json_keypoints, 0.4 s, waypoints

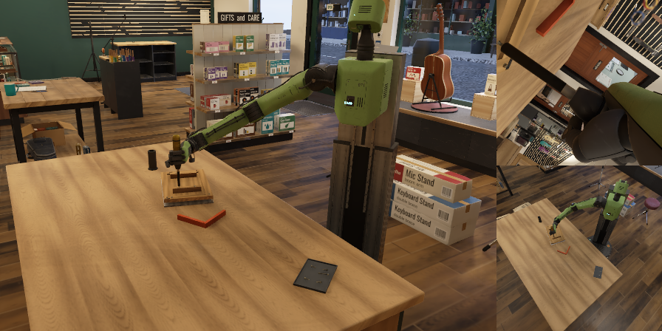R 505 -642 176, 84 -54 -4, 54 84 -3, 0, tips 35 65 102, 20 39 66, 5 38 66, -9 35 60. Base. Camera 1746 456 750, -82 -46 -34, -50 87 1
{"arm": {"points": [404.2, -577.2, 181.0, 499.5, -650.6, 176.3, 510.4, -633.8, 175.8], "thumb": [35.0, 64.6, 102.2], "index": [20.2, 39.0, 66.2], "middle": [5.3, 37.7, 66.1], "ring": [-9.4, 35.1, 60.2]}, "base": [0.0, 0.0, 0.000]}

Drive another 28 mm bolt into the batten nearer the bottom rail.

{"arm": {"points": [403.6, -577.3, 175.7, 498.4, -651.5, 172.4, 509.4, -634.8, 171.8], "thumb": [34.7, 65.4, 101.7], "index": [20.8, 46.8, 57.3], "middle": [5.1, 45.8, 60.2], "ring": [-10.5, 42.9, 54.7]}}
